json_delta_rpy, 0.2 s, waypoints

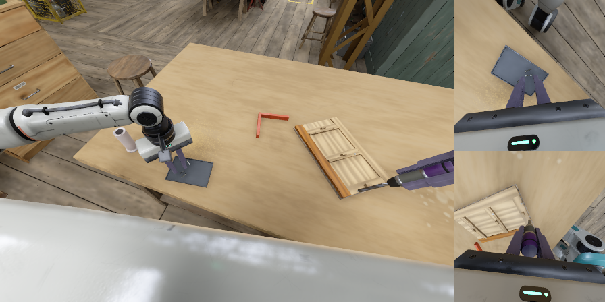R 375 -430 135, 0 39 -92, -100 8 3, 29. L 370 204 41, 0 0 -100, -63 78 0, 24. Base. Camera 140 9 526, 54 8 -84, 14 -99 0

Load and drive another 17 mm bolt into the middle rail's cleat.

{"right": {"position": {"x": -0.8, "y": -1.2, "z": 6.0}, "rotation": {"roll": 0.5, "pitch": 0.1, "yaw": 0.5}, "grip": 0.00}, "left": {"position": {"x": -0.2, "y": 0.3, "z": -0.1}}}
